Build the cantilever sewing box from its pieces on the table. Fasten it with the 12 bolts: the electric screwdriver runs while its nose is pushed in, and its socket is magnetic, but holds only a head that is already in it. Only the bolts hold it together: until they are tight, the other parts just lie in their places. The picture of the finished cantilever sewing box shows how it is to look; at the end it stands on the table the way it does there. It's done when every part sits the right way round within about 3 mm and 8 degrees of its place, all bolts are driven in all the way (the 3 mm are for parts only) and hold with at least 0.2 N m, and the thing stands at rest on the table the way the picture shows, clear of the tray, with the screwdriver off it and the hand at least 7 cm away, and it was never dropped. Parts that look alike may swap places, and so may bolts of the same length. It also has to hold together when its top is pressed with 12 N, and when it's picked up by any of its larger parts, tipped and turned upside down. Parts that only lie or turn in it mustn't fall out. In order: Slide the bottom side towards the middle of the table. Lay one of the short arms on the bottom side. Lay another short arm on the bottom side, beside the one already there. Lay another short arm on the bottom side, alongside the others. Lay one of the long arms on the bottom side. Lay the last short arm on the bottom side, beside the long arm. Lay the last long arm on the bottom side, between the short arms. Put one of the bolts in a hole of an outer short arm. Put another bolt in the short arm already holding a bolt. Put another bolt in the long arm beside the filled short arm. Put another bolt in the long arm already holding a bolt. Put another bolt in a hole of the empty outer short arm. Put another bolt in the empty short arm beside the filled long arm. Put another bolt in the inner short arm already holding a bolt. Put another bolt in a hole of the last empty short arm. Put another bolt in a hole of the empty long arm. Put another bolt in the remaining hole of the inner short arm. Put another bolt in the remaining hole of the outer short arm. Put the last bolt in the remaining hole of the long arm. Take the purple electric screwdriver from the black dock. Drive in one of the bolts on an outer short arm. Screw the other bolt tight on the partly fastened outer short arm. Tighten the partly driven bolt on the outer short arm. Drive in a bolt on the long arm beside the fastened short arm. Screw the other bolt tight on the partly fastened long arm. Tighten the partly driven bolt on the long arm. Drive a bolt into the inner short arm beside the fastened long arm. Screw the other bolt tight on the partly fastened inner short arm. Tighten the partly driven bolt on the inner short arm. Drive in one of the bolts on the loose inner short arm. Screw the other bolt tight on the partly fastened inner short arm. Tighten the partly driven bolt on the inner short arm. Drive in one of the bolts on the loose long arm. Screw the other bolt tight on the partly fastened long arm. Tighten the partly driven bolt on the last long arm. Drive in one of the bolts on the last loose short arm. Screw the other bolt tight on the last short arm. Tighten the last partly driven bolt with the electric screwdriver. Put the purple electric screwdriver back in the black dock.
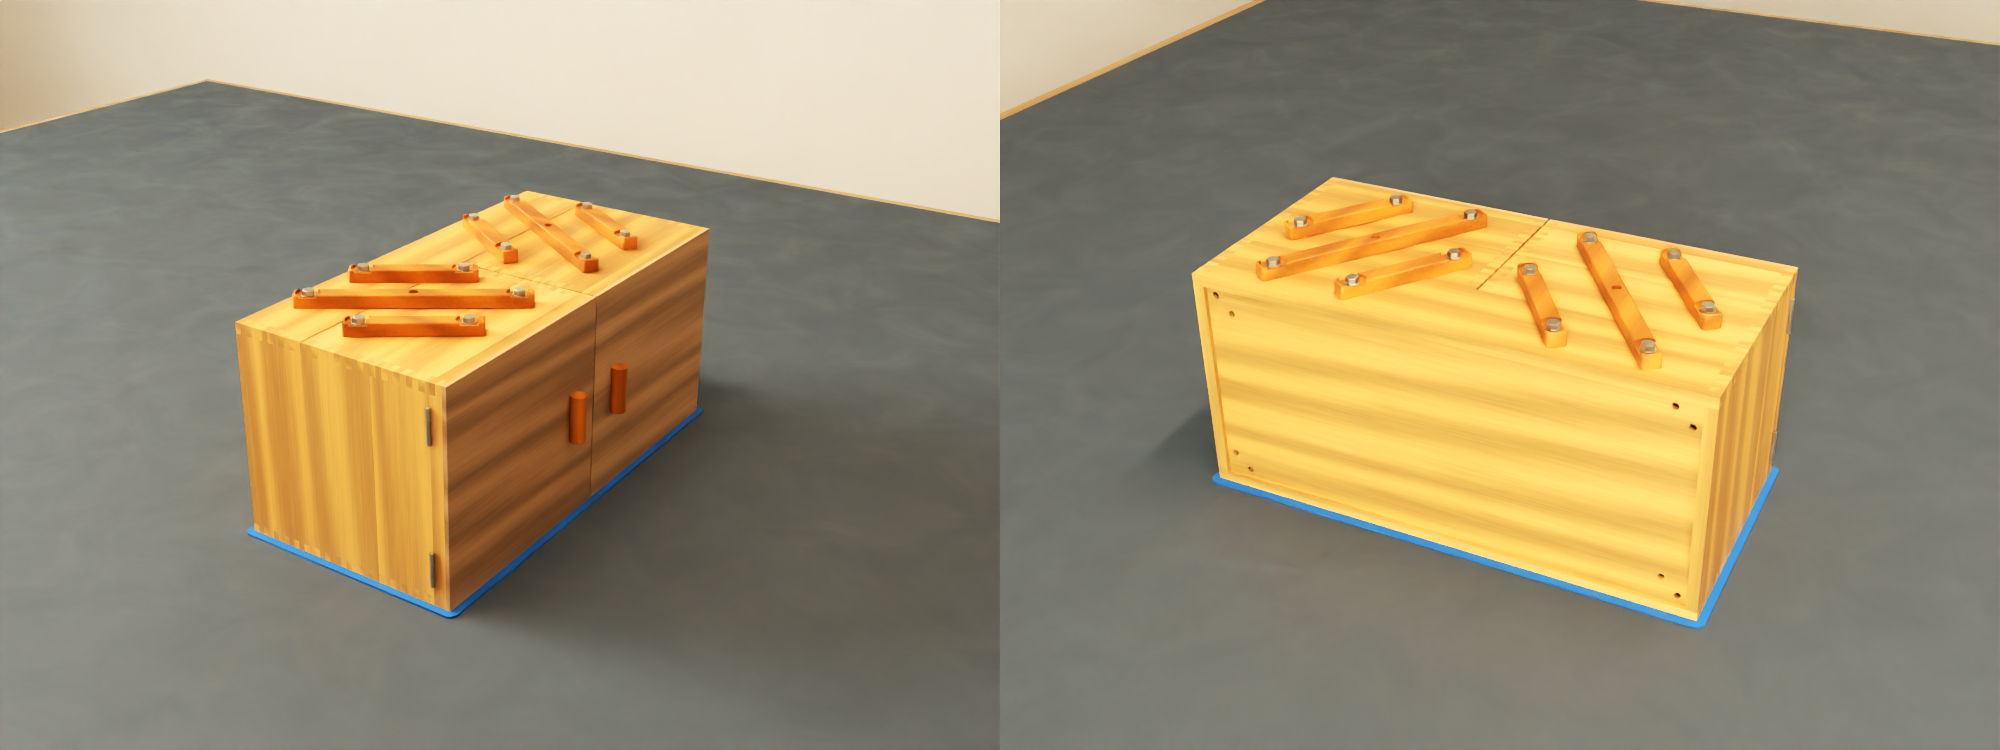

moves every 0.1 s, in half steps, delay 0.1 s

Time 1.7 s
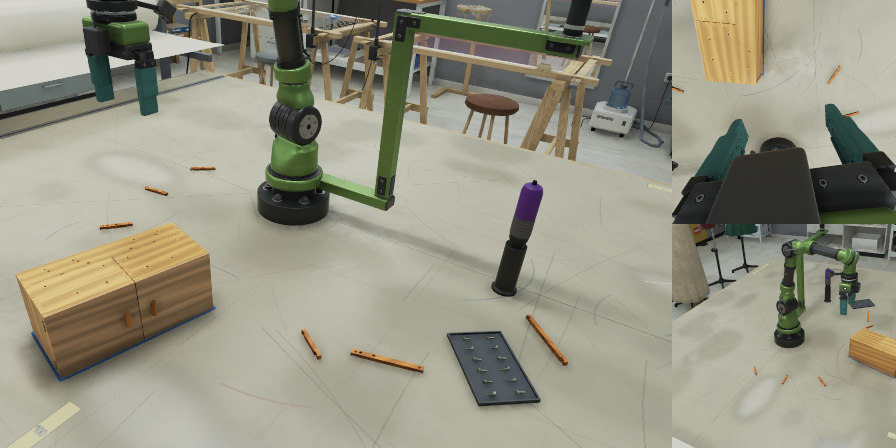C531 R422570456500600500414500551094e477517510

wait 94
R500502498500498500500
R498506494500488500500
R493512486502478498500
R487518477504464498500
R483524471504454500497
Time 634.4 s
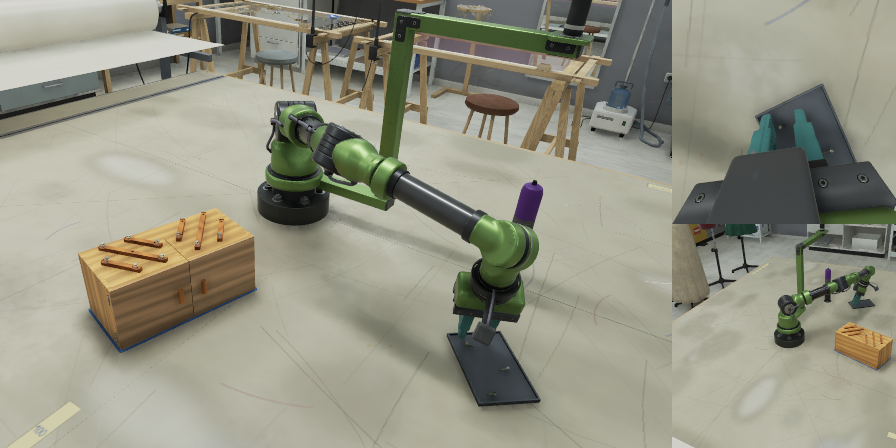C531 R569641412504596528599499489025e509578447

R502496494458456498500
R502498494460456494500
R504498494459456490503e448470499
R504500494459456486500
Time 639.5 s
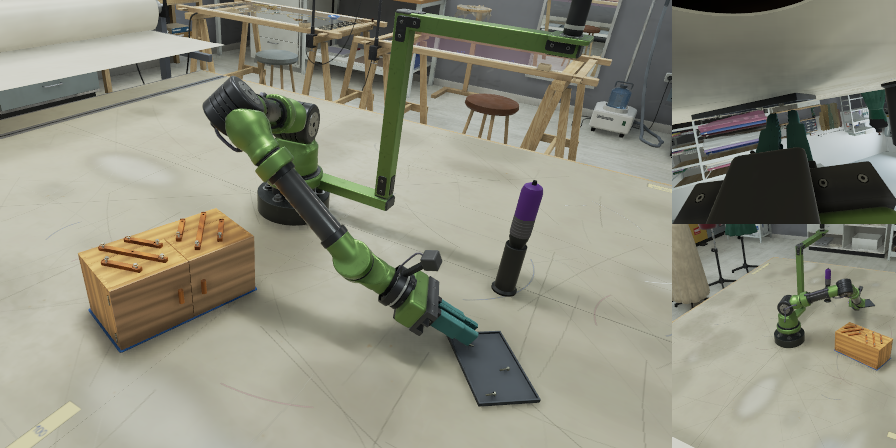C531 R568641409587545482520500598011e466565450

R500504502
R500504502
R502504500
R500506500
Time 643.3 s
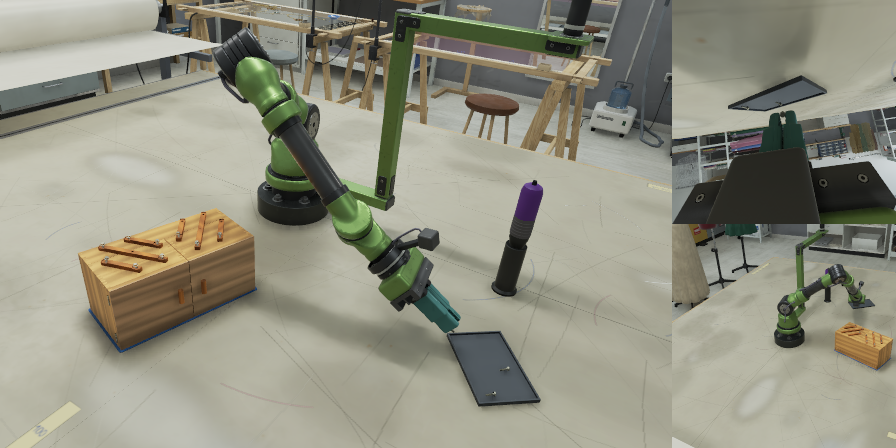C531 R557635408571564470539500592006e469548459

R439486489515532529500
R441484489517532529500
R441482491519534529500
R439480491521534527500
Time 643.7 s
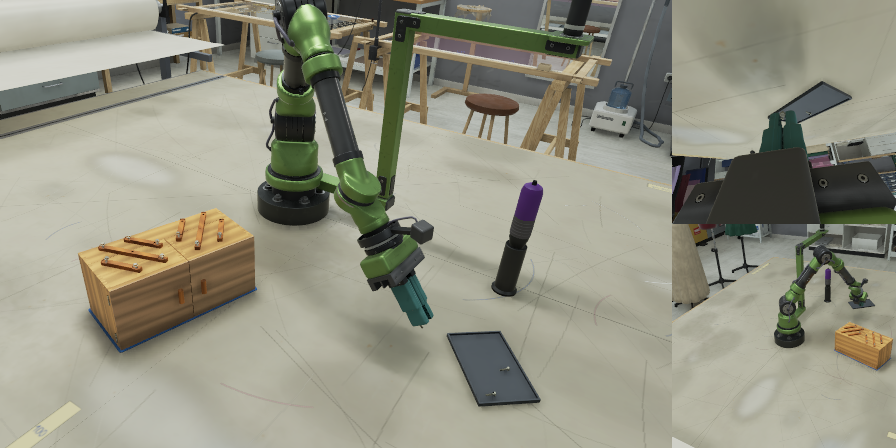C531 R545631406548580465560499580006e491531473

R436482493521534523500
R434486495521536521500e533494522
R432488495521538519500e512498509
R430486496521538515500e500500502
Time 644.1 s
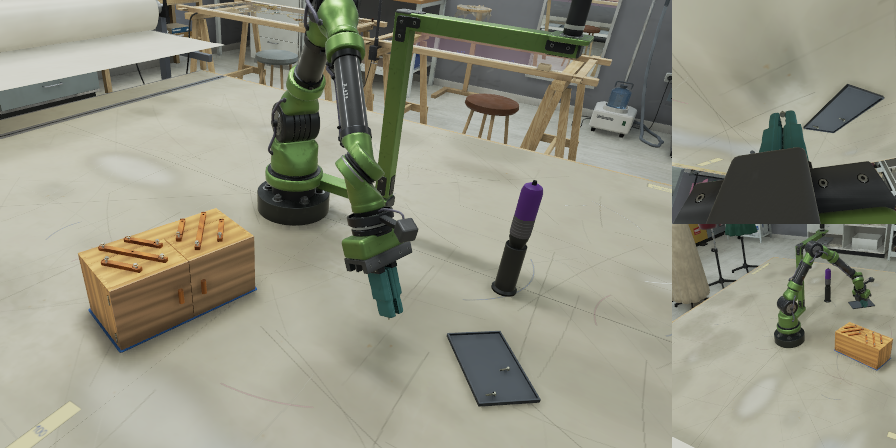C531 R531628404525592469578500563006e503527482

R430486500521540513500e496500498
R430486506519540511500
R430484512516540507500
R431484514514540505500e484494505
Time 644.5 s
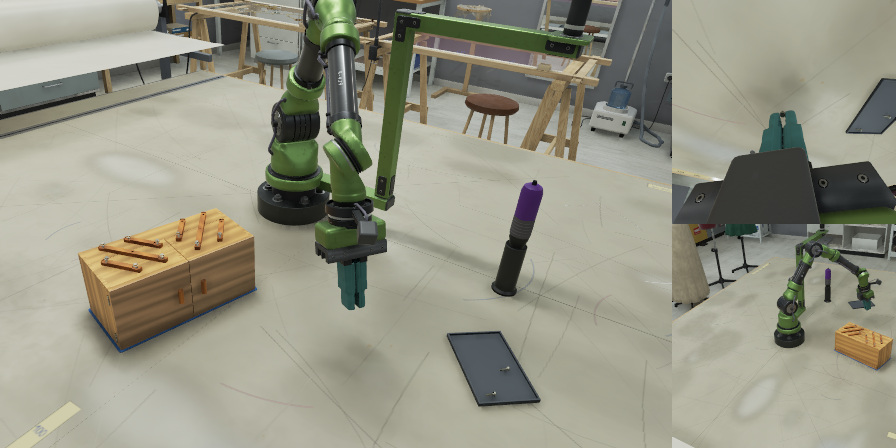C531 R516624405509597478593500538006e503527483

R429484514514540503500
R427482518512542503500
R427480520510542501500
R427480522508542500500
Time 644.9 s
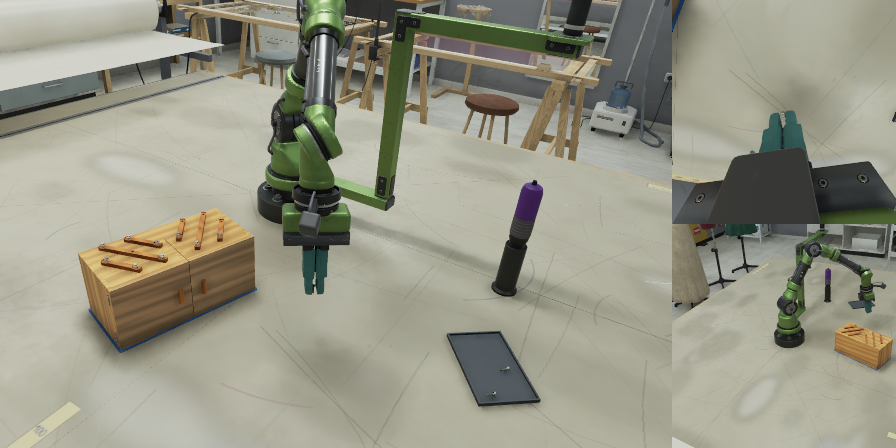C531 R500620408502599485600500508006e500526484

R427482522508542500500
R429482522508540500500
R431480524508540500500
R433480527508542498500
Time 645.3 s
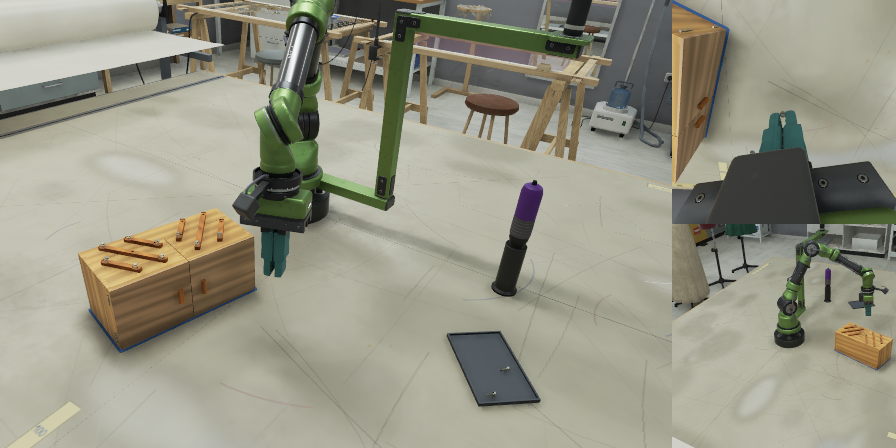C531 R485616413499600491597499478006e496524486

R435480529510542497500
R437480531510542495500
R440478533510544495500
R440480535510544494500
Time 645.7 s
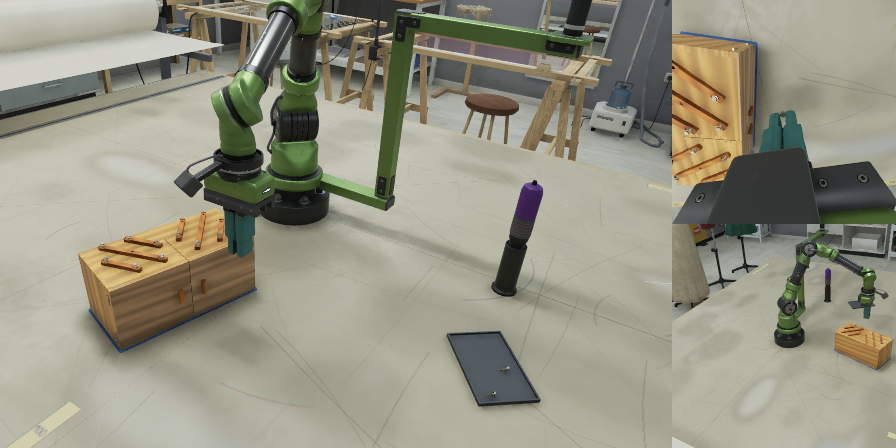C531 R471612419500600498586499448006e493523488

R442480537510542494500
R442480543510542492500
R442480547509544490500
R446480549509544488500
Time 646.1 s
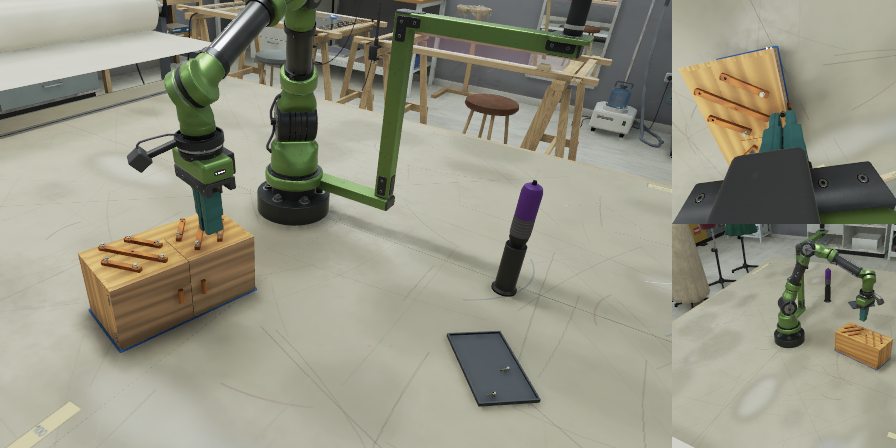C531 R459608428506600504565499424006e489522490

R450480551509542488500
R452482550509542486500
R454488548507542484500
R454496546505542486500
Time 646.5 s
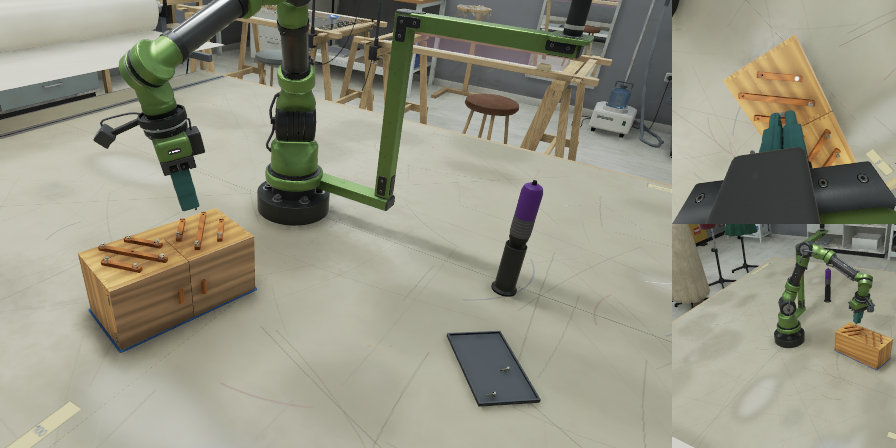C531 R448604439518598506537499407006e485521491

R458508542505536488500
R471522529503524490500
R487528515502512496500
R496518506500504500500
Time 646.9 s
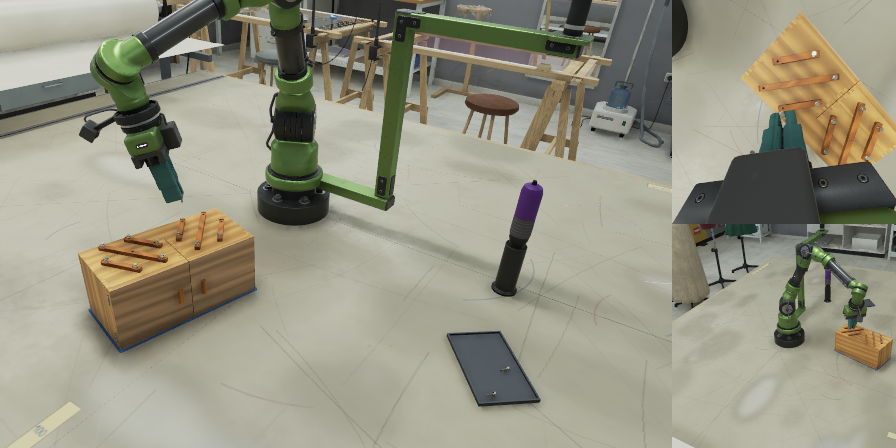C531 R440606446528596504515500401006e480522490

hold
hold
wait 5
R498502500
R496508498
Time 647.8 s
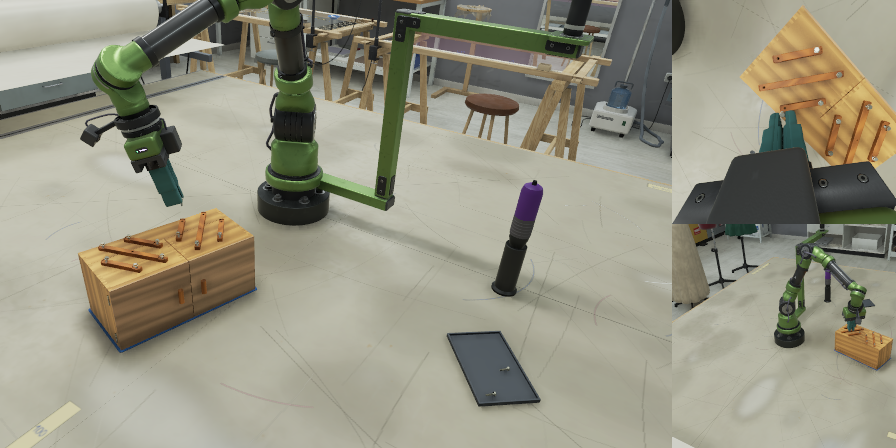C531 R440608447527596504515500401006e480522489

R498510498
R498512500
R500512500
R500512500
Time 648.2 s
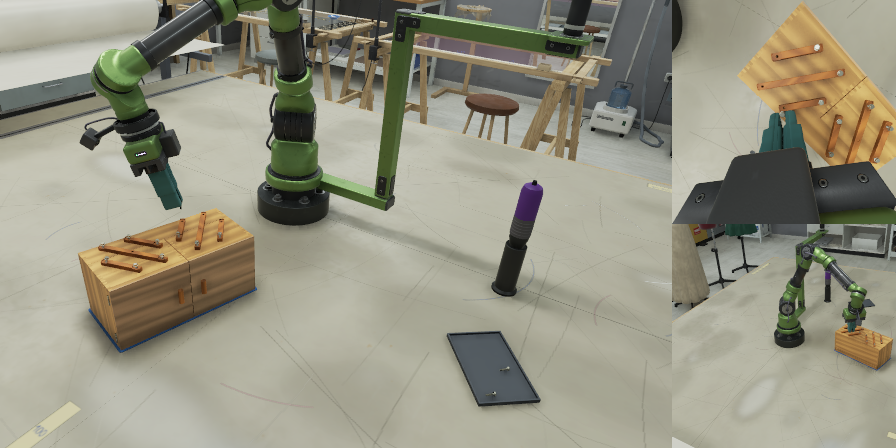C531 R440609446527596504515500401006e480523488

R500512500
R500512500
R500510500
R500510500
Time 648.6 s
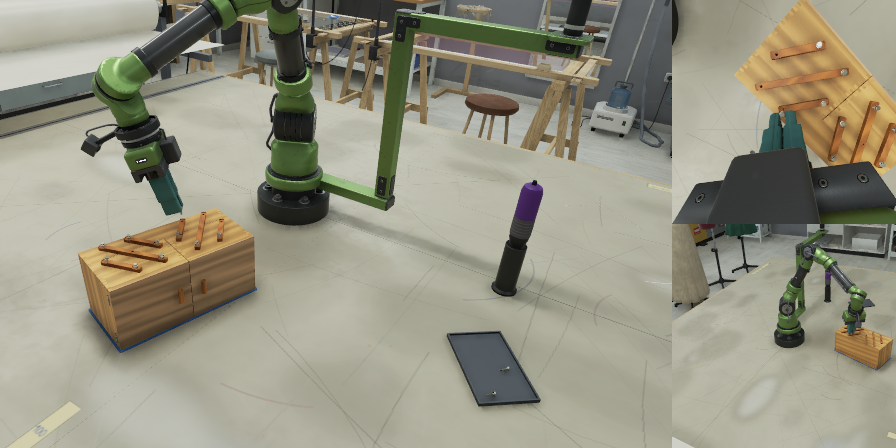C531 R440612446527596504514500401006e480523487

R500510500
R500508498
hold
R500504498
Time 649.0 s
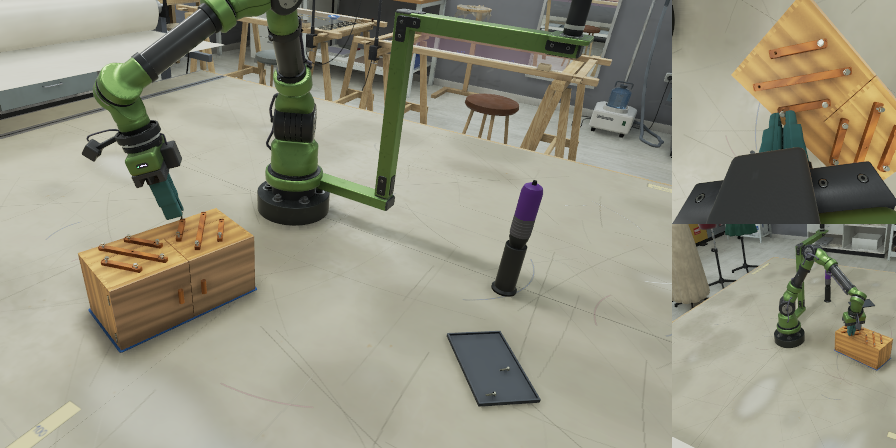C531 R440614446527596504514500401006e479524486

R500504498
hold
R500502500
R500502500
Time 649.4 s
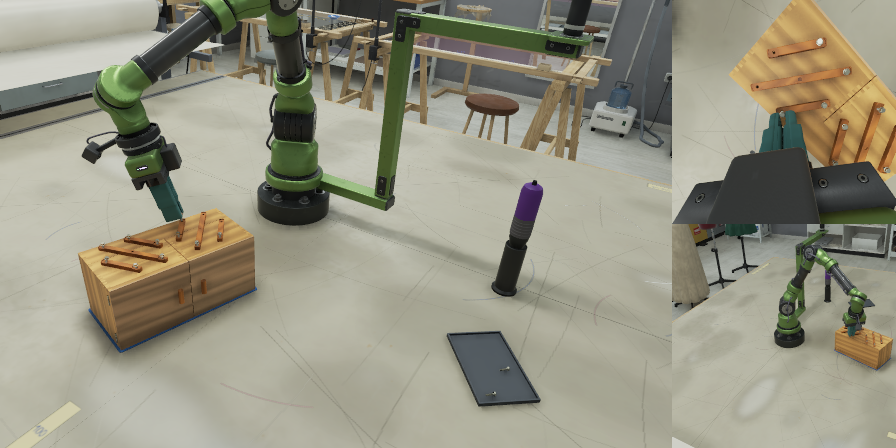C531 R440615446527596504514500401006e479524485

R500502500
R500502502
R500502502
hold
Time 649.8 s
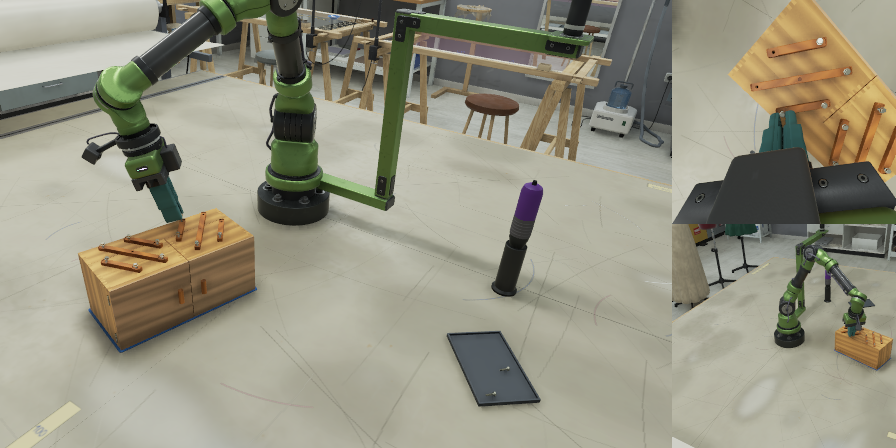C531 R440615446527596504515499401006e479524485

R502502502
hold
R504502500
hold
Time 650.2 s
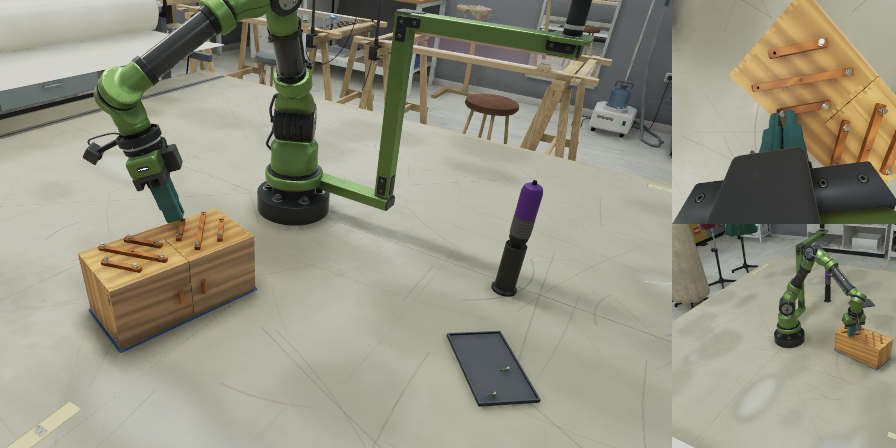C531 R440615446527596504515500401006e479524485

R502500498
R500500496
hold
R498502496
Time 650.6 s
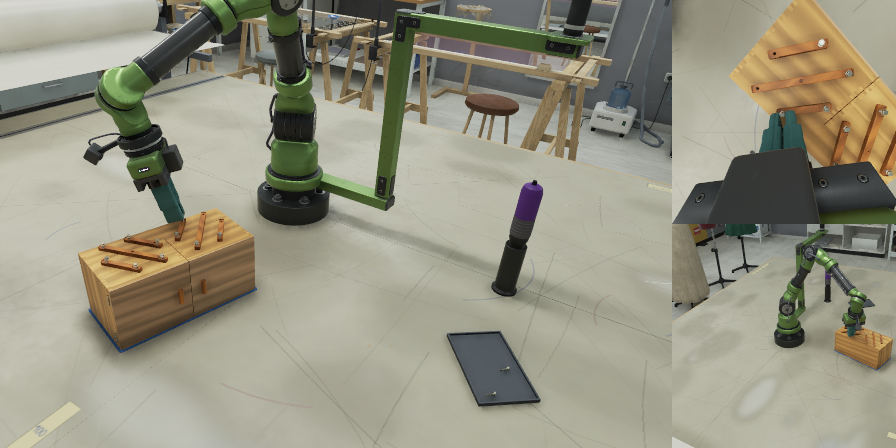C531 R440615446527596504515500401006e479524485

R498502498
hold
R500502500
hold
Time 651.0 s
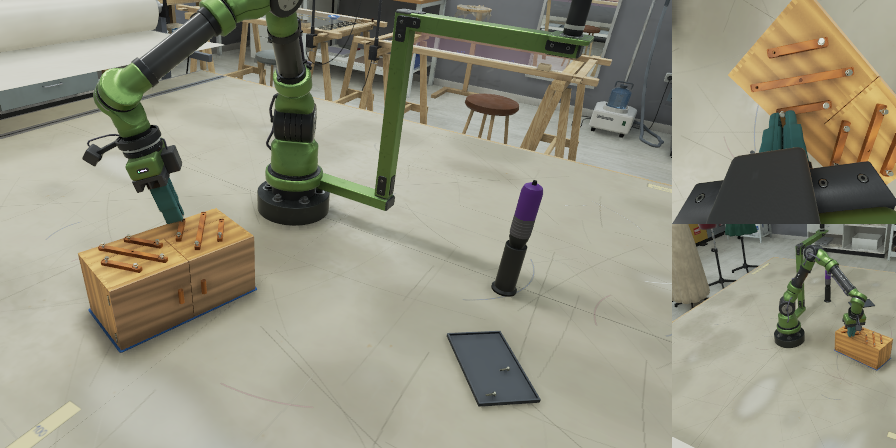C531 R440616446527596504515500401006e479524485

R500502500
R500504500
hold
R500504500
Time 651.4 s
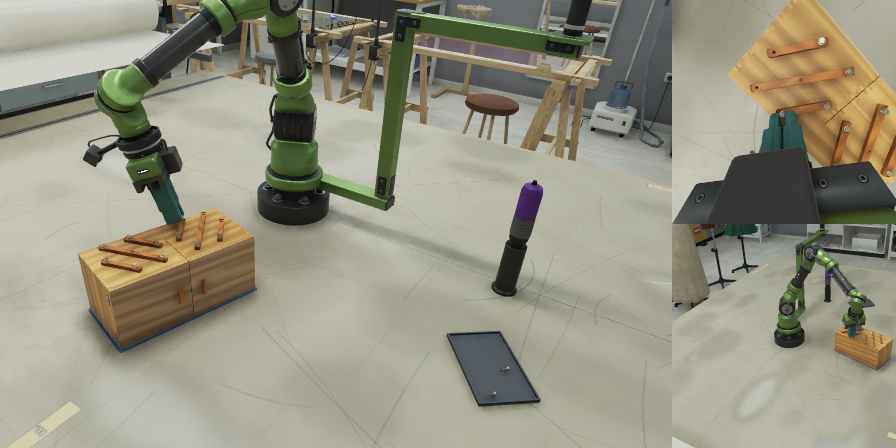C531 R440616446527596504515500401006e479524485

hold
R502502500
hold
hold
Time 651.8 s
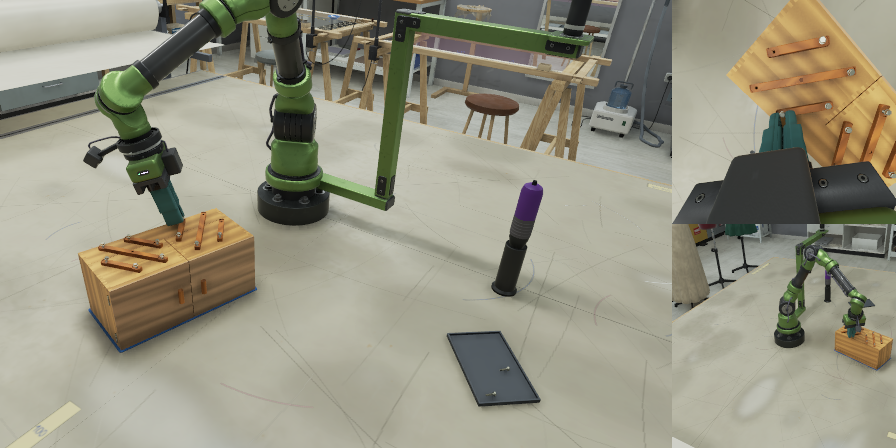C531 R440617446527596504514500401006e479524485

hold
hold
hold
hold
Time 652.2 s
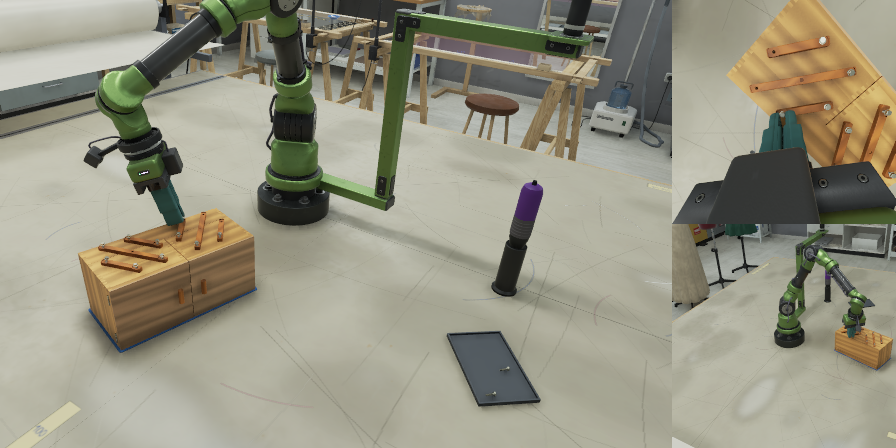C531 R440617446527596504515500401006e479524485

R500502500500502498515
R500502500500502498506
hold
hold
